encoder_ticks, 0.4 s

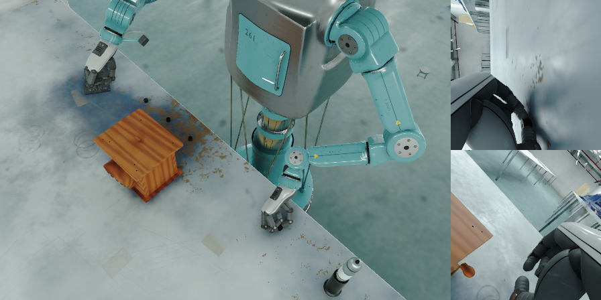R joints 36 55 -31 119 40 -68 34, 515 -269 240, 18 4 -98, 97 18 18, 3, tips 18 34 107, 18 60 108, 6 43 74. L joints -3 46 -45 112 -33 -68 42, 357 344 0, 19 63 -75, -97 25 -3, 4, tips 17 -34 105, 18 -60 107, 6 -45 62. Torso joints 346. Base. Camera 802 579 1042, -40 -44 -80, -74 67 1
2462,2670,1692,3406,2500,1273,2440,3,18,34,107,18,60,108,6,43,74,2019,2575,1542,3320,1675,1279,2531,4,17,-34,105,18,-60,107,6,-45,62,346,0,0,2048

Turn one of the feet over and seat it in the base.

2463,2670,1692,3406,2500,1273,2440,3,18,34,107,18,60,108,6,44,75,2013,2596,1554,3345,1710,1287,2532,1,17,-38,104,19,-56,106,6,-46,63,346,0,0,2048
